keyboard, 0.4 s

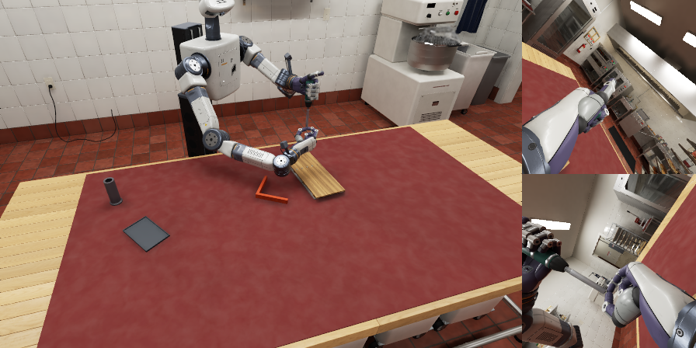R 198 649 1223, 7 -31 95, 99 -12 -12, 0, tips 18 40 105, 19 53 107, 7 45 63, -10 43 56, -22 42 51. L 183 454 1150, -12 -3 -99, -99 9 12, 0, tips 66 -95 79, 22 -44 76, 5 -41 75, -11 -39 74, -29 -45 76. Base. Camera 833, 0 59 81, 100 0 0

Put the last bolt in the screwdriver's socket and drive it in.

R> a2 r1 s1 k3 j4
